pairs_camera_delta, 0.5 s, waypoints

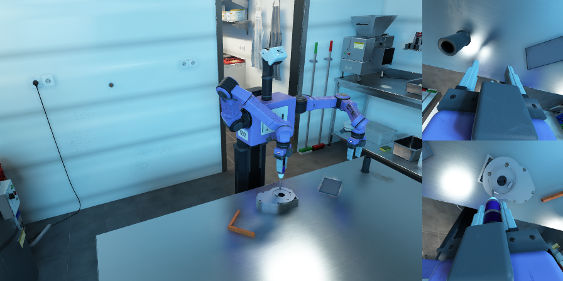R 359 138 1456, 5 90 43, -64 36 -68, 35. L 828 90 1660, 5 90 43, -88 24 -41, 60. Base. Camera 964, -5 -90 -43

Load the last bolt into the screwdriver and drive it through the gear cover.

R: position x=+0 y=-5 z=-2 rotation rx=+0.3 ry=+0.2 rz=-0.2 grip=-10 | L: position x=+0 y=+0 z=+0 | base forward=+0 left=+0 turn_left=+0.0
